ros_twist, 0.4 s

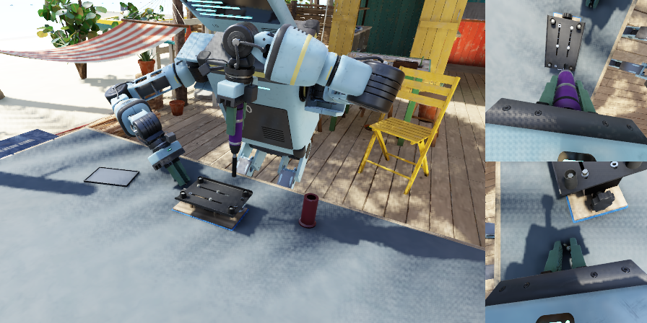R 407 -97 17, 0 64 -77, 100 0 0, 17. L 456 117 266, 0 -5 -100, -100 1 0, 33. Base. Camera 1107 476 566, -78 -40 -47, -47 88 4

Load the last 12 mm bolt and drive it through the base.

right_twist: {linear: {x: 0.001, y: 0.005, z: 0.066}, angular: {x: -0.09, y: -0.33, z: 0.42}}
right_gripper: {position: 0.017}
left_twist: {linear: {x: 0.000, y: 0.000, z: 0.000}, angular: {x: 0.00, y: 0.00, z: 0.00}}
left_gripper: {position: 0.000}
cmd_vel: {linear: {x: 0.000, y: 0.000}, angular: {z: 0.000}}
